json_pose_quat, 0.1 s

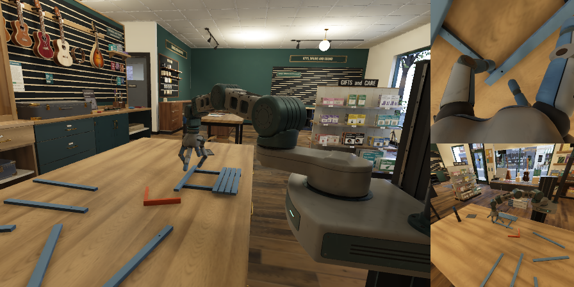R 561 -480 51, 0 0 -100, 100 -1 0, 45, tips 0 -32 157, 124 0 138, 0 32 157, -124 0 138. Base. Camera 277 583 398, 16 -96 -21, -99 -17 4
{"arm": {"position": [0.561, -0.480, 0.051], "rotation": [0.001, -0.711, -0.703, 0.001], "gripper": 0.045, "thumb": [0.000, -0.032, 0.157], "index": [0.124, 0.000, 0.138], "middle": [0.000, 0.032, 0.157], "ring": [-0.124, 0.000, 0.138]}, "base": [0.000, 0.000, 0.000]}

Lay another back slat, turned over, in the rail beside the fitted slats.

{"arm": {"position": [0.562, -0.480, 0.036], "gripper": 0.046, "thumb": [0.000, -0.033, 0.157], "ring": [-0.125, 0.000, 0.138]}}
